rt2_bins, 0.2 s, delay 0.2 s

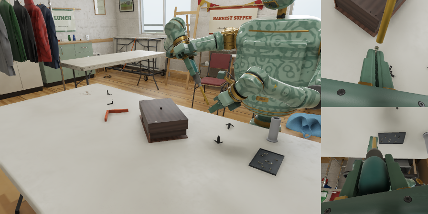R 517 -182 323, 9 56 -82, -97 -13 -19, 34. L 535 -78 192, -11 -71 -70, -99 16 0, 2. Base. Camera 1270 286 515, -70 -61 -36, -65 76 -1

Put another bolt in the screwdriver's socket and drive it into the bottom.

0 128 128 128 128 128 128 199 127 126 130 128 128 128 255 128 128 128
